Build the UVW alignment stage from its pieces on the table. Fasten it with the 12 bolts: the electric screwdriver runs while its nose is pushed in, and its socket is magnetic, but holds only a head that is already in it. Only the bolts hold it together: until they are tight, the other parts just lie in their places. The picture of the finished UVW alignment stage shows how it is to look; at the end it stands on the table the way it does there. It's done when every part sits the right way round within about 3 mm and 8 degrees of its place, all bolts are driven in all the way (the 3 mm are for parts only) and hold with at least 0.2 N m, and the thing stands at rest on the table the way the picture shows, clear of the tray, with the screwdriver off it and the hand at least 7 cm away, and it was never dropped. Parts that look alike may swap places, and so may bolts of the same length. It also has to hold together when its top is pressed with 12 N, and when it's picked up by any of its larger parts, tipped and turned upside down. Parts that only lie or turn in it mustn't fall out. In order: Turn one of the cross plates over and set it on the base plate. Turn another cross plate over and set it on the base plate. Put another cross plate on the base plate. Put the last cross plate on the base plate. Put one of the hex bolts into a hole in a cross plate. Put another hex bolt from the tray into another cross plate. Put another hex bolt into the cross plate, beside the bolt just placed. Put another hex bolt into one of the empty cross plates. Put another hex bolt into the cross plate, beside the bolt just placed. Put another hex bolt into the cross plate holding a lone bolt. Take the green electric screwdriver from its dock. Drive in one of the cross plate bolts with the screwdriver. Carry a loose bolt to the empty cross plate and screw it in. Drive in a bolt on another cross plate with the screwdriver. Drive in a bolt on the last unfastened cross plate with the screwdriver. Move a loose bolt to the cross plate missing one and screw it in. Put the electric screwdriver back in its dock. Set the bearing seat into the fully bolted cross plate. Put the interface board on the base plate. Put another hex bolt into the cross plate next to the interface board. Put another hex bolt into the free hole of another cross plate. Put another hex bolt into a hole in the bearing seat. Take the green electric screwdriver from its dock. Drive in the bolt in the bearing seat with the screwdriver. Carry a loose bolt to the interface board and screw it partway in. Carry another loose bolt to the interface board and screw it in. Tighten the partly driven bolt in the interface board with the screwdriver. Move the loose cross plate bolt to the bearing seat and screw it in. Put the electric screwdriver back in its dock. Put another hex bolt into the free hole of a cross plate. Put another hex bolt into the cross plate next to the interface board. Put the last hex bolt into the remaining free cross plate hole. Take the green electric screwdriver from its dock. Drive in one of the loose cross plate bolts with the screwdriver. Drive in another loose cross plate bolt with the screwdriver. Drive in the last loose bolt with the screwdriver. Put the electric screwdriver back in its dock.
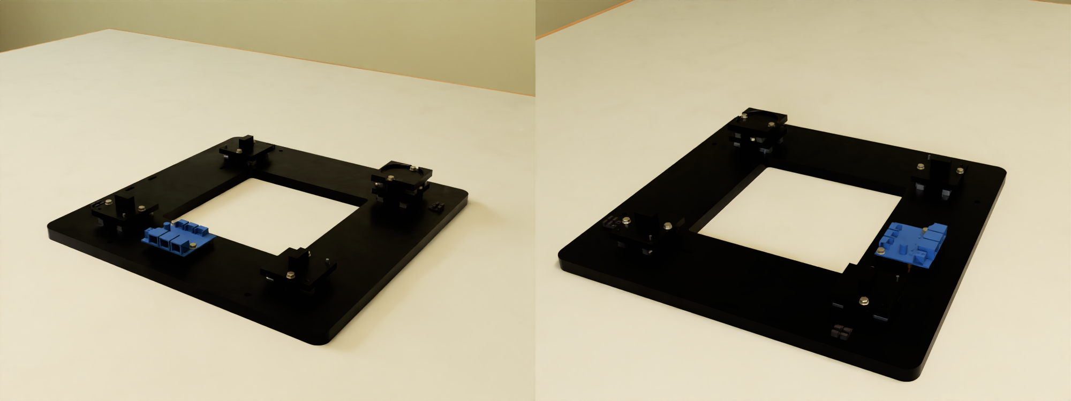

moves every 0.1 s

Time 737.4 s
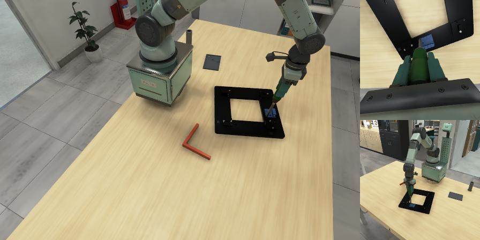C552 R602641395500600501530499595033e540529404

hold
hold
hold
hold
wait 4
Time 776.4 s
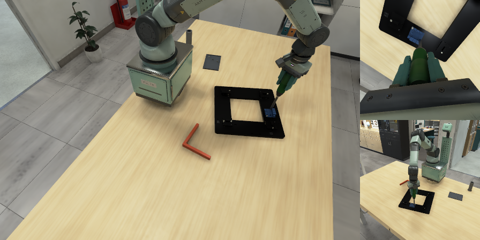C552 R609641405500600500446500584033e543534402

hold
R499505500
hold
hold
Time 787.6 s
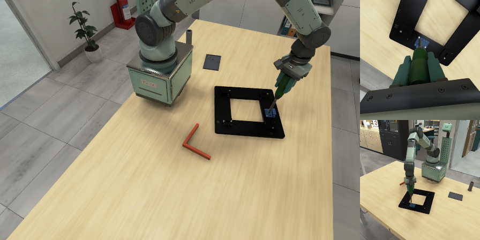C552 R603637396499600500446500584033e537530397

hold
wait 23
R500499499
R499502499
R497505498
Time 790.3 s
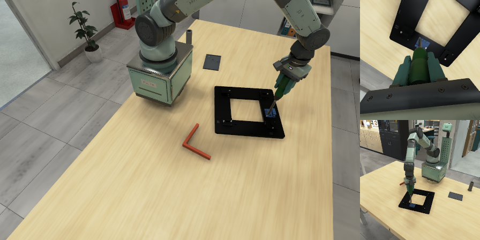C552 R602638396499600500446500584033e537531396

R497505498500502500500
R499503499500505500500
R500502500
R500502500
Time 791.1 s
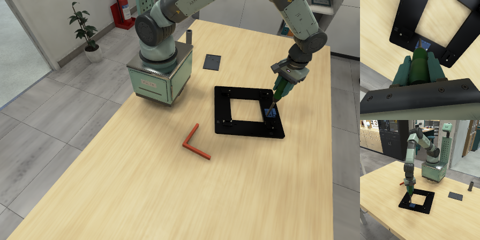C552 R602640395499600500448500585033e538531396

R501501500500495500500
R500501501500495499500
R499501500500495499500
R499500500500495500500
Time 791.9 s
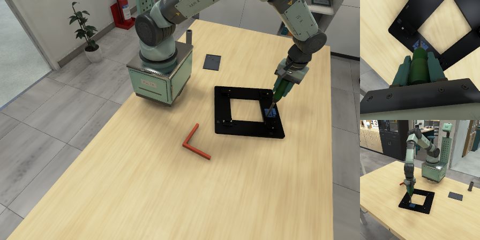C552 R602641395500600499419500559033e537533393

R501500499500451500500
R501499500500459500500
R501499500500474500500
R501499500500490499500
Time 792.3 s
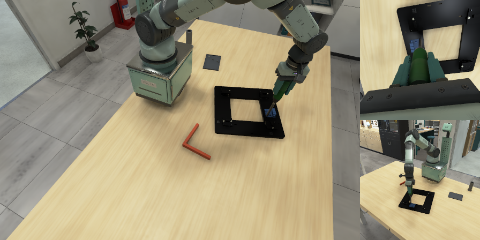C552 R602641395499600500400499504033e536536388

R500499500500498499500
hold
hold
hold
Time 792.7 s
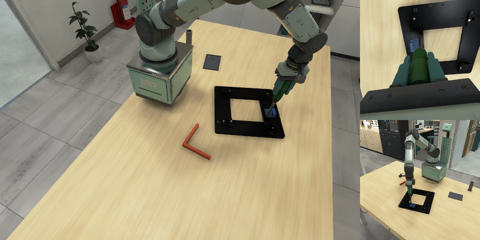C552 R602640395500600500400500502033e535536387

hold
hold
hold
hold
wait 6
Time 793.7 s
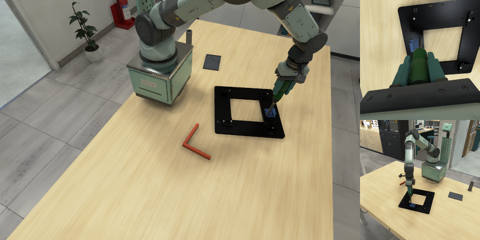C552 R602640395500600500400500502033e535536388

hold
hold
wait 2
R501500500
R500501499
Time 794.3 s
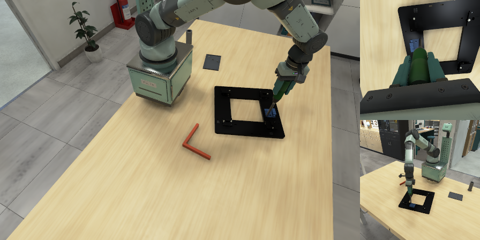C552 R602640395499600500400500502033e535536388

R500502499
R500503499
R500505500
R500506500
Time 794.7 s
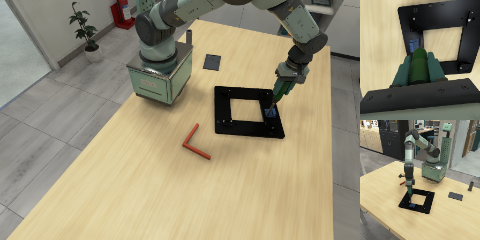C552 R602641395500600500400500502033e536536387

R500506500
hold
hold
R500504499
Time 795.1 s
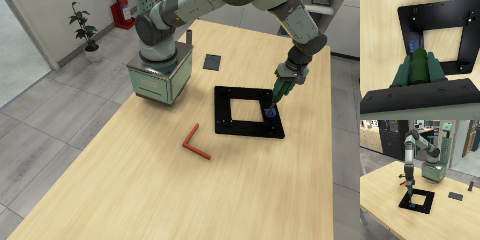C552 R602642395499600500400499502033e536536387

hold
hold
R500504500
R500505500
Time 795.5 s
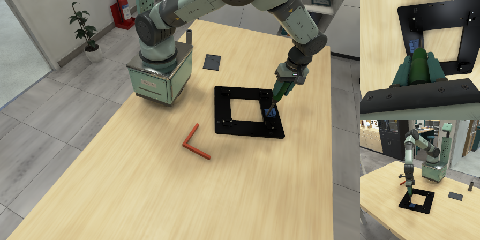C552 R602642395499600500400499502033e536536387

hold
hold
hold
hold
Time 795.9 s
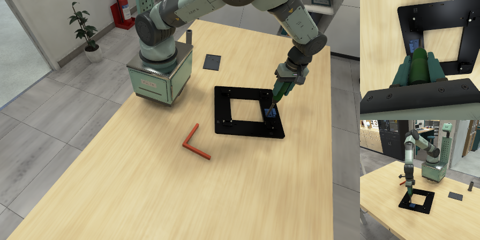C552 R602642395499600500400499502033e536537387

hold
hold
hold
hold
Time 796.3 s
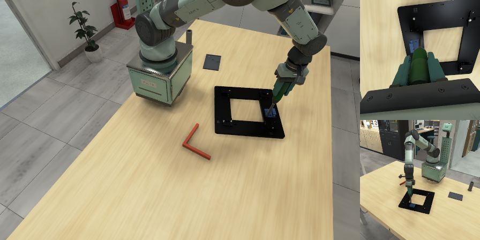C552 R602642395499600500400499502033e536537387

R500504500
hold
hold
hold
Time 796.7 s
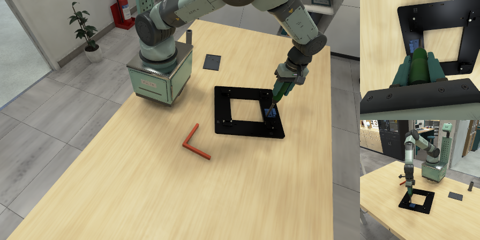C552 R602642395499600500400499502033e536537387

hold
hold
hold
hold
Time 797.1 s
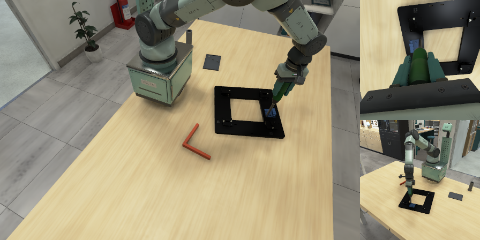C552 R602642395499600500400499502033e536537387

hold
hold
hold
hold
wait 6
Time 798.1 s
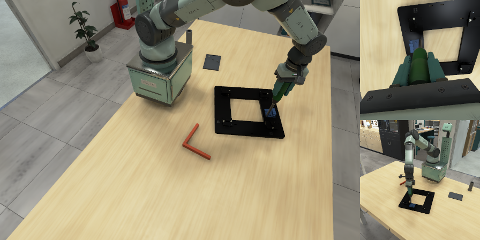C552 R602642395499600500400499502033e536537387

hold
hold
hold
hold
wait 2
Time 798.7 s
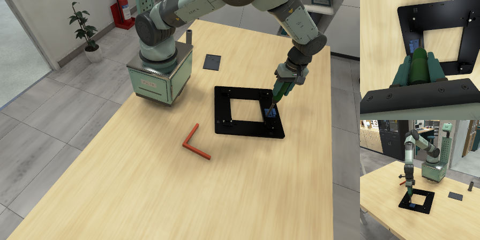C552 R602642395499600500400499502033e536537387

hold
hold
hold
hold
hold
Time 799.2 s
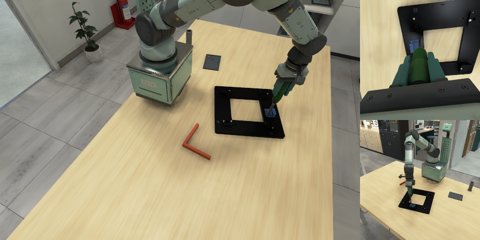C552 R602642395499600500400499502033e536537387

hold
hold
hold
hold
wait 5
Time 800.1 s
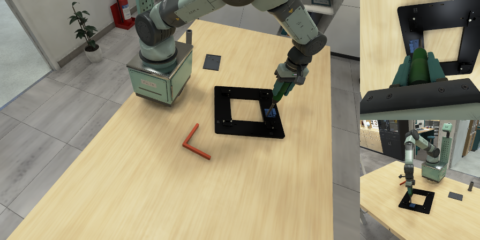C552 R602642395499600500400499502033e536537387

hold
hold
hold
hold
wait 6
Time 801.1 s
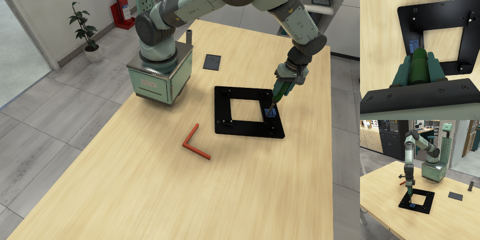C552 R602642395499600500400499502033e536537387

hold
hold
hold
hold
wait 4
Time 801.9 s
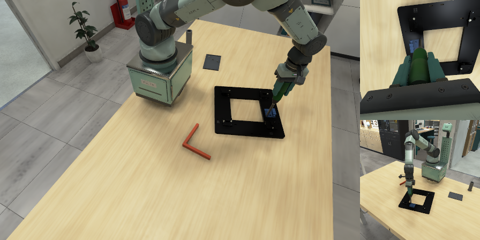C552 R602642395499600500400499502033e536537387

hold
hold
hold
hold
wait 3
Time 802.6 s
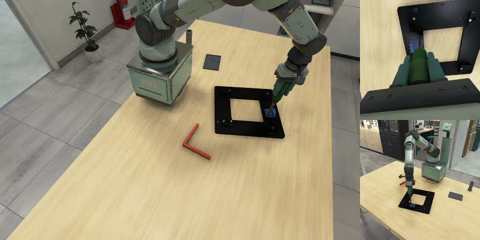C552 R602642395499600500400499502033e536537387

hold
hold
hold
hold
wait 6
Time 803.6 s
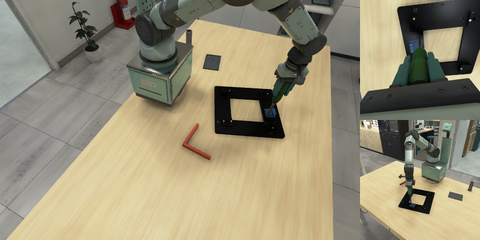C552 R602642395499600500400499502033e536537387

hold
hold
hold
hold
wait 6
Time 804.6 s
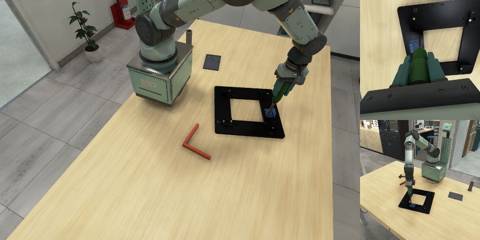C552 R602642395499600500400499502033e536537387

R500501499
R500495499
R494487498500502499500
R482480497500505499500
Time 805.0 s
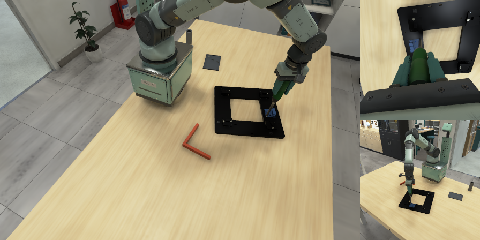C552 R600639394501600500400501504033e534535387

R469478495500508500500
R462484493500511500500
R457489492500512500500
R455491492500513501500
